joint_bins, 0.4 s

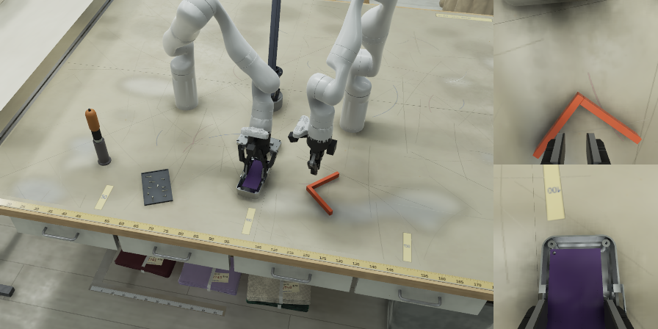R joints 34 46 -35 109 77 48 51, 418 25 56, 42 -2 -91, -13 -99 -4, 51. L joints 1 26 -20 112 12 44 74, 432 225 131, 0 0 -100, -98 20 0, 20. Camera 1592 258 1328, -68 -15 -72, -21 98 -1

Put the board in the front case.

130 132 131 128 133 126 123 123 128 128 128 128 128 128 128 60
